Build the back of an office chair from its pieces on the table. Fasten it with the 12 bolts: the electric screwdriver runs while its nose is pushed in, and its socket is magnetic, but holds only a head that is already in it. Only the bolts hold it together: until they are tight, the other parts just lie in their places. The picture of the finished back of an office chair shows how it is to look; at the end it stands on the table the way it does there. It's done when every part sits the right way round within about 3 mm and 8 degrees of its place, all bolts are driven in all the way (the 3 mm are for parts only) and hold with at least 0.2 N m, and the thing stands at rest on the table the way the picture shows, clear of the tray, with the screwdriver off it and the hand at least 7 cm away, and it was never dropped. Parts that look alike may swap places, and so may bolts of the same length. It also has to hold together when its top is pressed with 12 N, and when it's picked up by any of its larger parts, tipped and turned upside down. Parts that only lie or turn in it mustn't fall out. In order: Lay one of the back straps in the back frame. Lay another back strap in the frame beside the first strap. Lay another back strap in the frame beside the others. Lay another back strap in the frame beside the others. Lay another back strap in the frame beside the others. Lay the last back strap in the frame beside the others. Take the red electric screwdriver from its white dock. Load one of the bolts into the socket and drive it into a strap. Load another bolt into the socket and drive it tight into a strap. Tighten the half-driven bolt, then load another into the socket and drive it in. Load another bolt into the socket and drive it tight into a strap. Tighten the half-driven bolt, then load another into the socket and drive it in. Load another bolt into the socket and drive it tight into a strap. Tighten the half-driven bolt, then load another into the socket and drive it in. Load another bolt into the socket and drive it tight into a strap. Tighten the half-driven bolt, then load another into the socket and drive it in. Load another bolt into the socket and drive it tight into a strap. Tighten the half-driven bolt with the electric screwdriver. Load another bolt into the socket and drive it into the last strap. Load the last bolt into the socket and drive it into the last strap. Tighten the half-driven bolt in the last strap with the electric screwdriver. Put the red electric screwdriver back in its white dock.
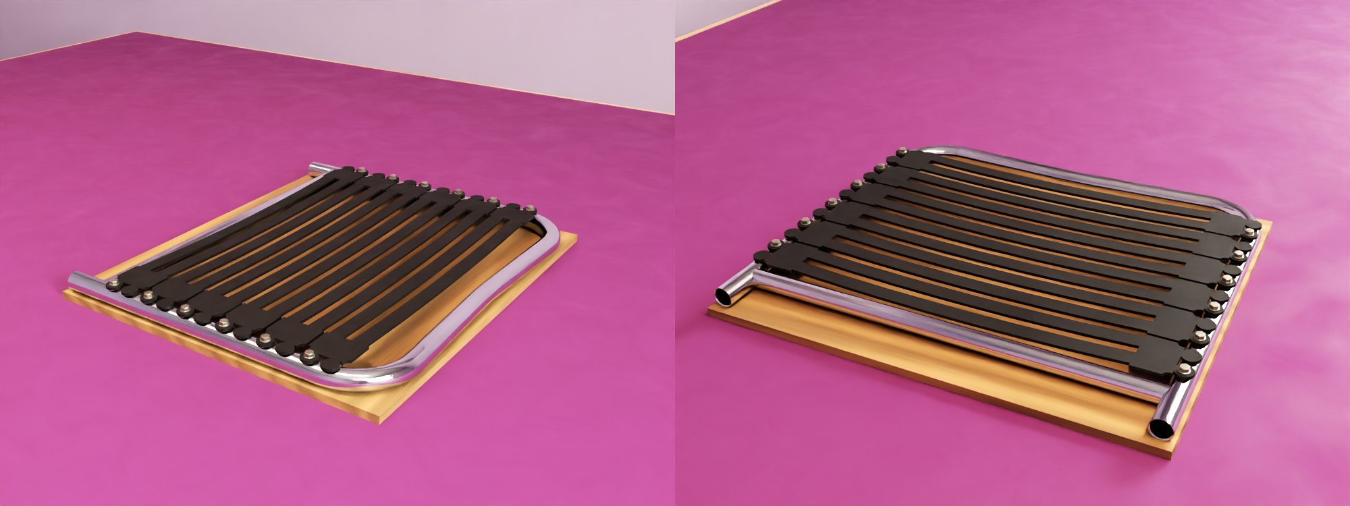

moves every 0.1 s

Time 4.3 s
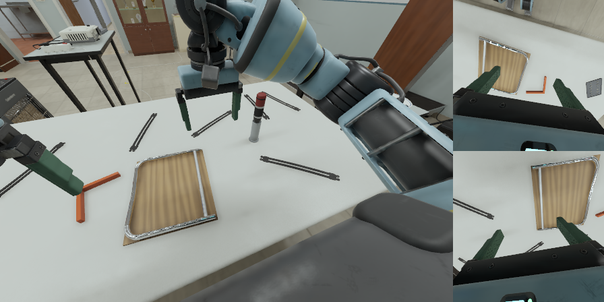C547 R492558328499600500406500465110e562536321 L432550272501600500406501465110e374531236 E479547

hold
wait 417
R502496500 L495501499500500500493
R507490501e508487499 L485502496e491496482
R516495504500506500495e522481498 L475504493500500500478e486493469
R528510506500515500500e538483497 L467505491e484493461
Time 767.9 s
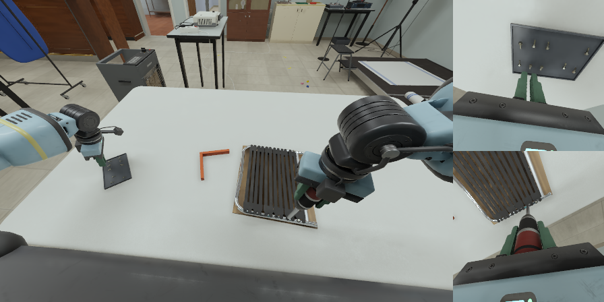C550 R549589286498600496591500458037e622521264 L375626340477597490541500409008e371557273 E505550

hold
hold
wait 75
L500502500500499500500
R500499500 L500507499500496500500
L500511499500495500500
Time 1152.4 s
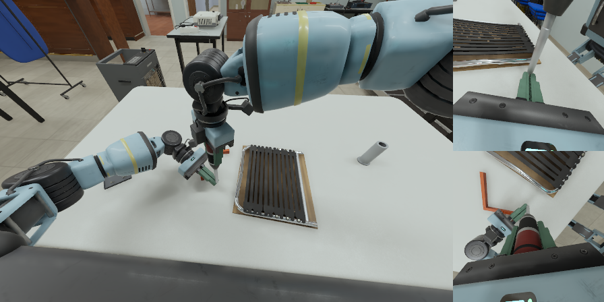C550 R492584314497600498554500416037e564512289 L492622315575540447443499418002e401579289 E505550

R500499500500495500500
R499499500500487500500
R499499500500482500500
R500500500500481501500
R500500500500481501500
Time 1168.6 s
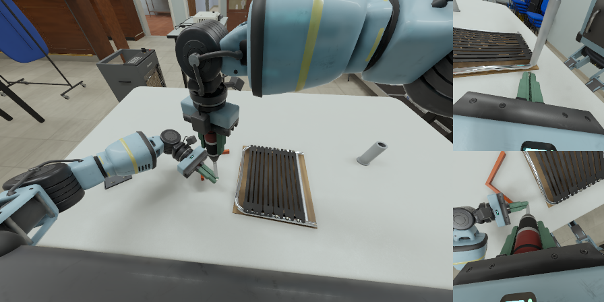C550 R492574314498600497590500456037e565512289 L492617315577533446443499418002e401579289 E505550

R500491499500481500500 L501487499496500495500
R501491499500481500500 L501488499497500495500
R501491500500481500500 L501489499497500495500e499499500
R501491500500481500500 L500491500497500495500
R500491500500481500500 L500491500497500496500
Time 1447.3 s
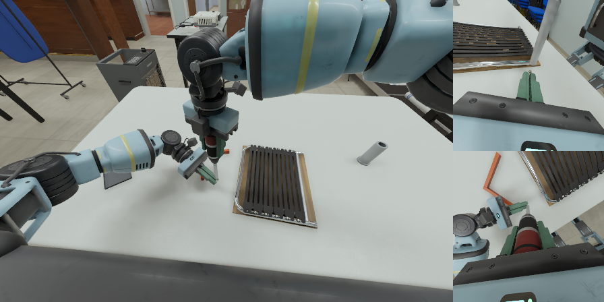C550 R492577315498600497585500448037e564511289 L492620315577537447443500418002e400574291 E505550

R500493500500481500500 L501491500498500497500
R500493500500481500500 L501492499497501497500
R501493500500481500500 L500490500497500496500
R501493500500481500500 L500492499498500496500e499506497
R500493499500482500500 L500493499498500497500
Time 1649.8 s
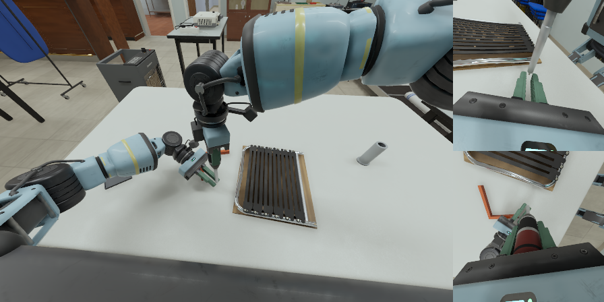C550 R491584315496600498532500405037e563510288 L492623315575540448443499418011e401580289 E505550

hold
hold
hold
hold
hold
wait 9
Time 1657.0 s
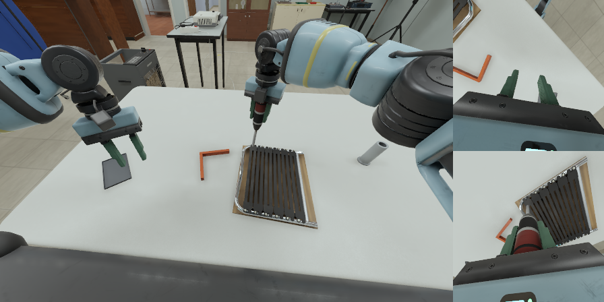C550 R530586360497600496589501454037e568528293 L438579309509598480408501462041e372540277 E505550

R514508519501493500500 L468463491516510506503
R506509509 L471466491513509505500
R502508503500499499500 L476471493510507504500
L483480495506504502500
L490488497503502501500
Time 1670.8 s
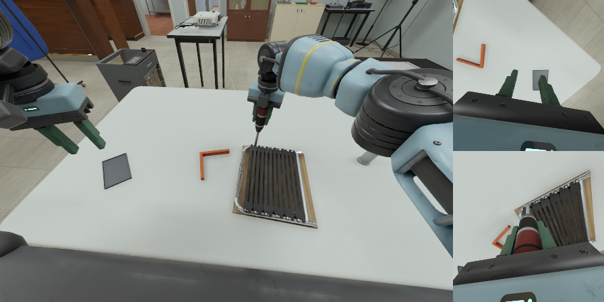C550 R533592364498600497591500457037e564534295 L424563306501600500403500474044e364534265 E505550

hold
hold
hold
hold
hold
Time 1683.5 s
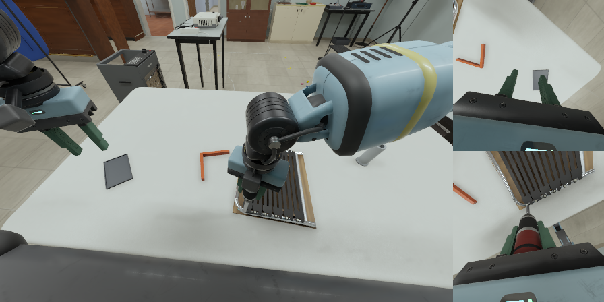C550 R515592292498600496591500458037e589512284 L424565306501600500403500474044e364536265 E505550

R501503503
R500502501
R500502500
R500503500
R500504500
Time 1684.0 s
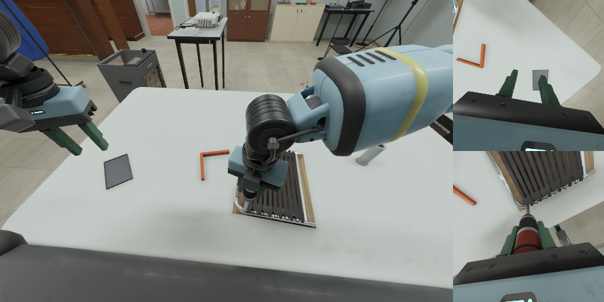C550 R516593293498600496591500458037e589512285 L424565307501600500403500474044e364536265 E505550

R500504500
hold
hold
R500502500
R500503500
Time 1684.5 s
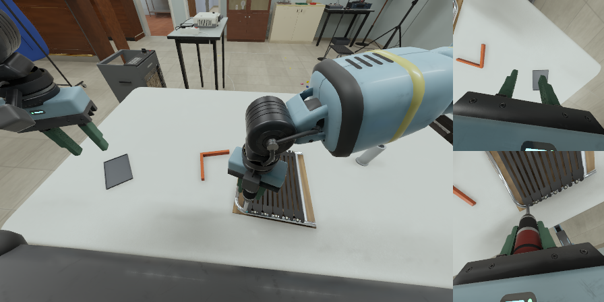C550 R516594293498600496591500458037e589513285 L424565306501600500403500474044e364536265 E505550

hold
R500504500
hold
hold
hold
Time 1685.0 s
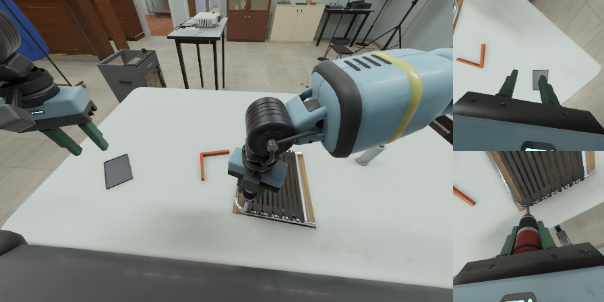C550 R516594293498600496591500458037e589513285 L424565307501600500403500474044e364536265 E505550

hold
hold
hold
R501503500
hold
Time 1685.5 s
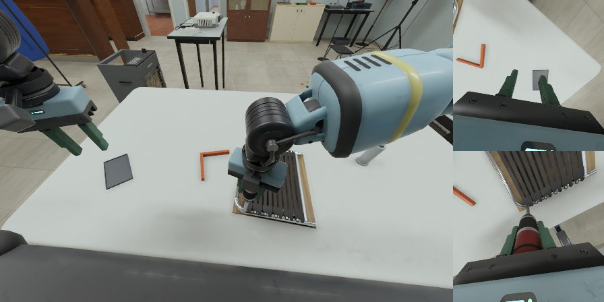C550 R516594293498600496591500458037e589513285 L424565306501600500403500474044e364536265 E505550

R500503500
hold
hold
hold
hold
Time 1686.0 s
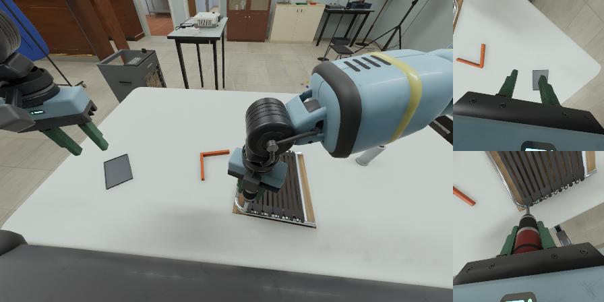C550 R516594293498600496591500458037e589513285 L424565306501600500403500474044e364536265 E505550

hold
R500503500
hold
hold
hold
hold
hold
R500503500
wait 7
R500501500
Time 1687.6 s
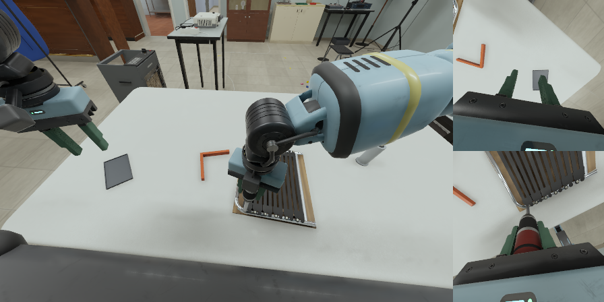C550 R516594293498600496591500458037e589513285 L424565306501600500403500474044e364536265 E505550

R500499500
R500499500
hold
hold
hold
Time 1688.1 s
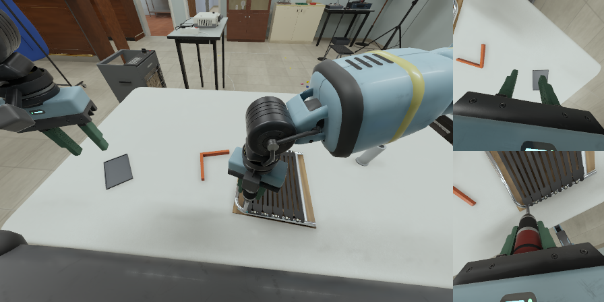C550 R516594293498600496591500458037e589513285 L424565306501600500403500474044e364536265 E505550

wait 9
R500501500500499500500
R500500500500497500500
R500499500500497500500
R500498500
R500496500
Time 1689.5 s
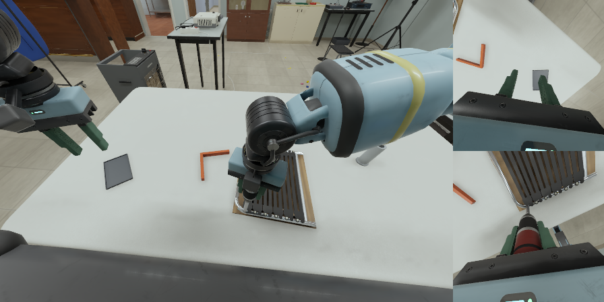C550 R516594293498600496592500461037e589513285 L424565306501600500403500474044e364536265 E505550

R500494500
R500494500
hold
hold
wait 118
R500497500
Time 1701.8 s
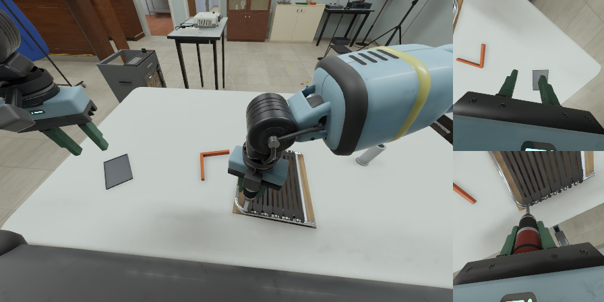C550 R516592293498600496592500461037e589512285 L424565306501600500403500474044e364536265 E505550

R500488500
R500476500
R500462500
R501453501
R509452505
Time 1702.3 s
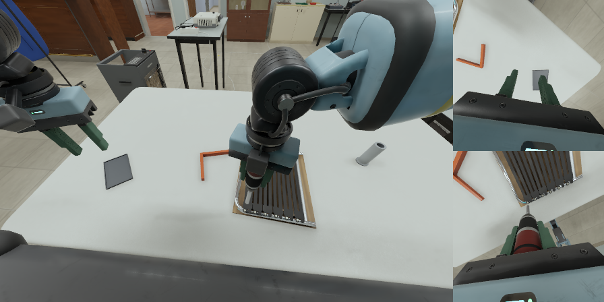C550 R516575293498600496592500461037e591506281 L424565306501600500403500474044e364536265 E505550

R519457510e518485483
R532472518
R541487524500501500500
R545496526
R545497526
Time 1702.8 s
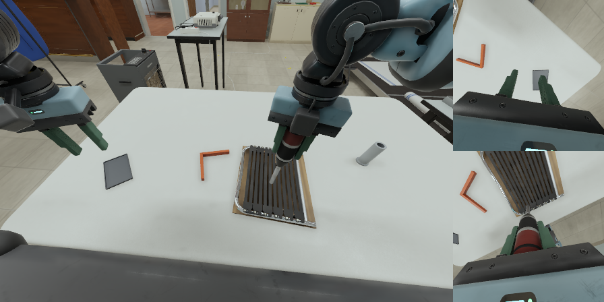C550 R536565304497600496592501460037e605505273 L424565306501600500403500474044e364536265 E505550

R545497525e524508486
R546497526500501500500
R547497526
R547498527501501499500
R546499526501501499500
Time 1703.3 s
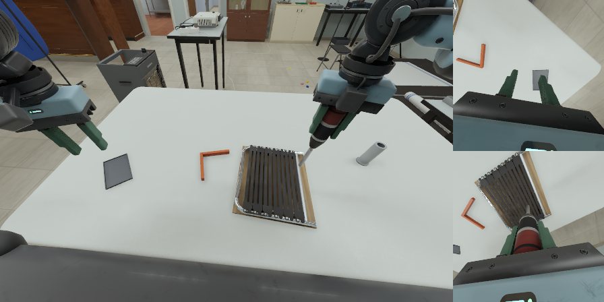C550 R561564318498600496591500459037e616511266 L424565306501600500403500474044e364535265 E505550

R546498525e511506493
R547497526500501500500
R546497526
R544499524
R539498522501501499500
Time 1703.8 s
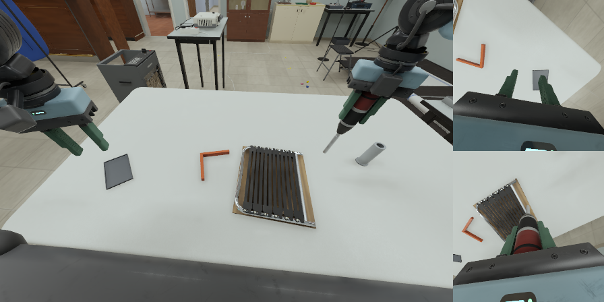C550 R586564332498600496591501458037e621516264 L424566307500600500403500474044e364536265 E505550

R529498517
R519497512
R508497506
R502498502
hold
hold
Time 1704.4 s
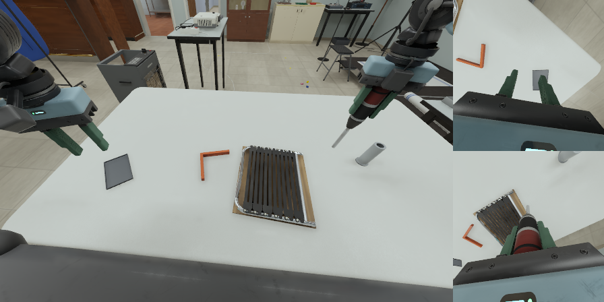C550 R593564336498600497590500457037e620517265 L424566307501600500403500474044e364536265 E505550

hold
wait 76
B501498500
B502494500
B503488500
B504483500
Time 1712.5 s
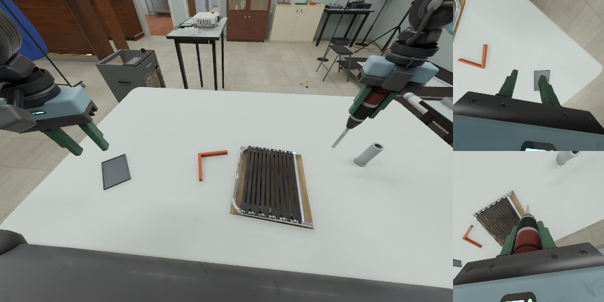C550 R593563336499600497590500457037e620517265 L424566307501600500403501474044e364536265 E505550

B505478500
B506474500
B507471500
B509468500
B509466500
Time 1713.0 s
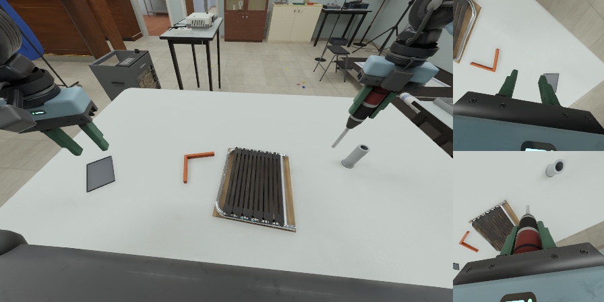C550 R593563336499600497590500457037e619517265 L424566307501600500403501474044e362536265 E505550

B509464500
B509463500
B509464500
B509464500
B509466500
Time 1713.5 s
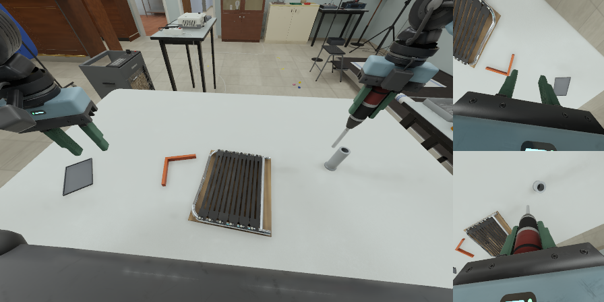C550 R593564336498600497590500457037e618517265 L424566307501600500403500474044e362536265 E505550

B509467500
B508471500
B506474500
B505479500
B504483500
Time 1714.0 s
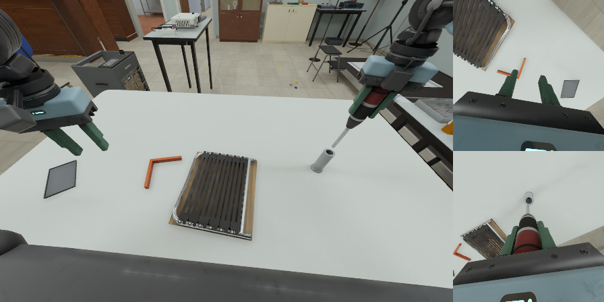C550 R593564336498600497590500457037e619517265 L424566307500600500403500474044e363536265 E505550

B503488500
B502493500
hold
hold
hold
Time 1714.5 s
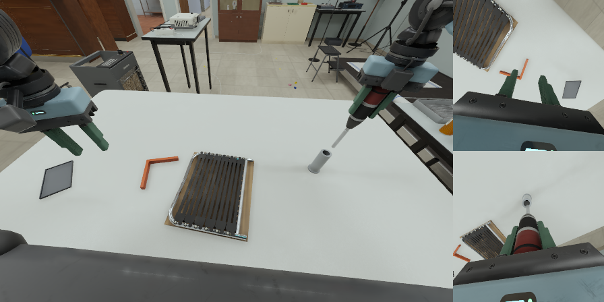C550 R593564336498600497590500457037e620517265 L424566307501600500403500474044e364536265 E505550

hold
hold
hold
hold
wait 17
R500502500
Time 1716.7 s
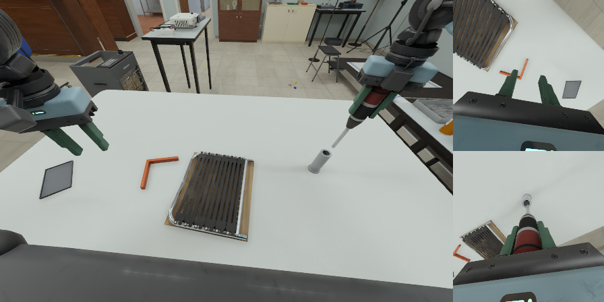C550 R593564336498600497590500457037e620517265 L424566307501600500403500474044e364536265 E505550

R499511502
R498520503
R498527502
R499530501
R501531500
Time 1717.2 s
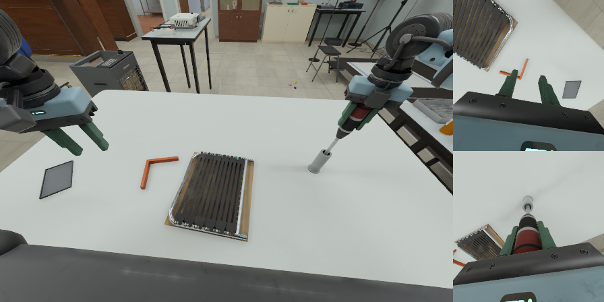C550 R593577337499600497590500457037e621522266 L424566307501600500403500474044e364536265 E505550

R500531499
R500531500
R500530500
R499525500
R500518500e500505502
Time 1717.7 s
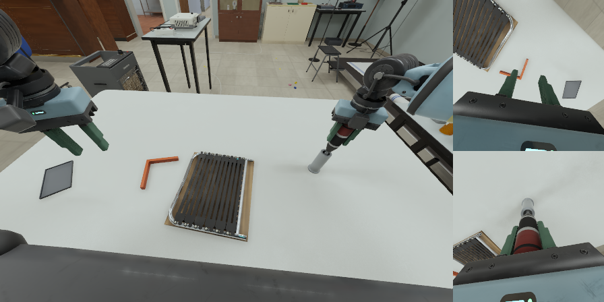C550 R593593337498600497590500457037e622529267 L424566307500600500403500474044e364536265 E505550

R500513500
R499510499
R499506499
R500500500
hold
hold
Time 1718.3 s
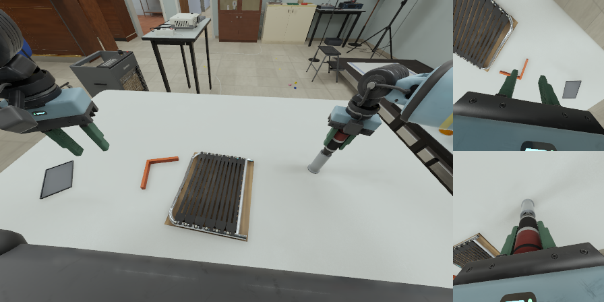C550 R593597337498600497590500457037e622531268 L424566307501600500403500474044e364536265 E505550

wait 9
R500500500
R500501500
R500502500
R500503500
R500503500
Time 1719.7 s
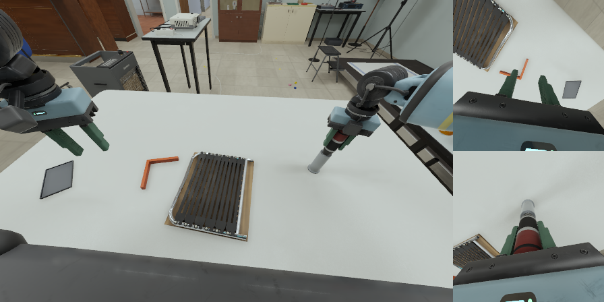C550 R593598337499600497590500457037e622531268 L424566307501600500403500474044e364536265 E505550

R499503499
R500499500500500500500
R500499499
hold
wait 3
R499500499499500500523
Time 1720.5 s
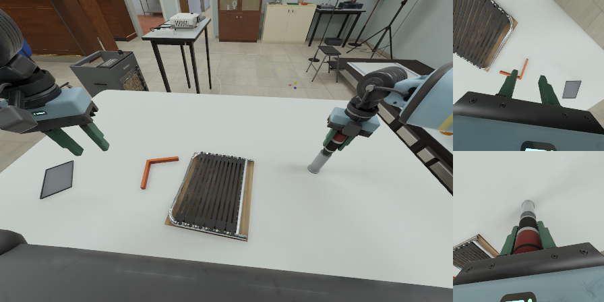C550 R593599337499600498590500457037e622531268 L424566307501600500403500474044e364536265 E505550

hold
hold
hold
hold
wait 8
R500498500
